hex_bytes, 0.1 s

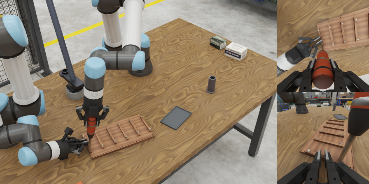R -279 1099 1004, 64 43 63, 70 0 -71, 10. L -218 947 982, -16 99 -3, 97 16 18, 38. Camera 1140, -2 63 78, 100 2 0

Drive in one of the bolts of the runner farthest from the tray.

800800801800800800E017FF7AF80377180A7FAFFF
